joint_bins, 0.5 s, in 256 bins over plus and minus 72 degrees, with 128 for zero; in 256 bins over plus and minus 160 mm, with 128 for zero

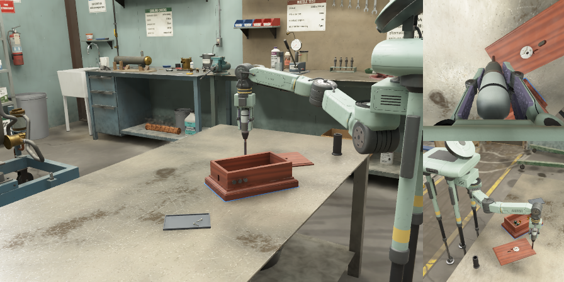R joints 48 104 -87 53 -81 101 81, 839 -239 927, 0 0 -100, -97 -24 0, 35. Torso joints 594. Base. Camera -55 1309 1359, 55 -79 -27, -82 -57 -3

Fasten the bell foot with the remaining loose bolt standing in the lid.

150 131 133 154 133 129 138 54 128 128 128 128
